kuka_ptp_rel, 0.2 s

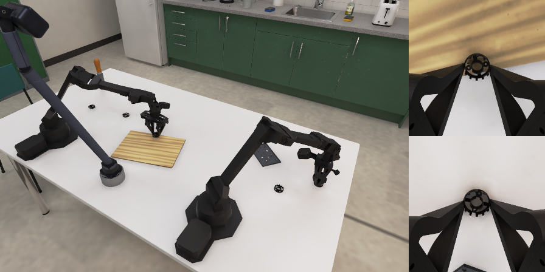R joints -39 33 83 1 64 -129, 436 -773 773, 0 1 -100, -100 0 0, 37. L joints 59 38 70 0 71 59, 327 23 790, 0 -2 -100, -1 100 -2, 37. Camera -491 -757 1633, 68 40 -62, 52 -86 0

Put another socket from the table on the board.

R: GRIP(33.0)
L: PTP_REL {A1 0.29, A2 0.19, A3 0.07, A4 0.00, A5 -0.26, A6 0.27}
L: GRIP(33.1)
